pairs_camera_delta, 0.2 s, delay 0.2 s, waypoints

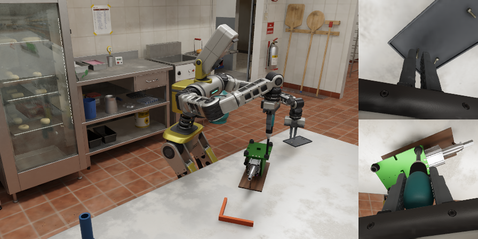R 407 27 1406, 1 94 35, -51 30 -80, 35. L 671 103 1859, 1 94 35, 92 13 -36, 9. Base. Camera 798, -1 -94 -35

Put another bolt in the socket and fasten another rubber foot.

R: position x=+0 y=+5 z=+1 rotation rx=+0.3 ry=-0.3 rz=+0.2 grip=-10 | L: position x=+0 y=+16 z=+7 rotation rx=-0.1 ry=+1.1 rz=+0.4 grip=+1 | base forward=+0 left=+0 turn_left=+0.0
